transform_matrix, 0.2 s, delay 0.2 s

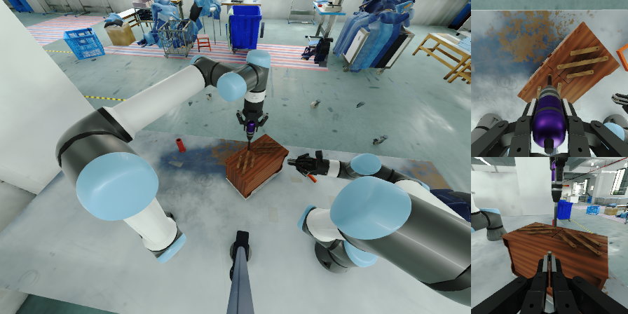R 389 -200 232, 18 97 -16, 98 -18 0, 2. L 452 20 370, -1 1 -100, 0 -100 -1, 36. Camera -87 11 856, 60 9 -80, 15 -99 0
right matrix: 0.032 0.984 0.176 0.389 0.157 -0.179 0.971 -0.200 0.987 -0.004 -0.160 0.232; gripper: 0.002
left matrix: 1.000 0.001 -0.013 0.452 0.001 -1.000 0.010 0.020 -0.013 -0.010 -1.000 0.370; gripper: 0.036

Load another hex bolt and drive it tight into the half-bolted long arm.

right matrix: 0.032 0.984 0.176 0.389 0.156 -0.179 0.971 -0.200 0.987 -0.003 -0.160 0.232
left matrix: 1.000 0.001 -0.013 0.446 0.001 -1.000 0.009 -0.006 -0.013 -0.009 -1.000 0.401; gripper: 0.026
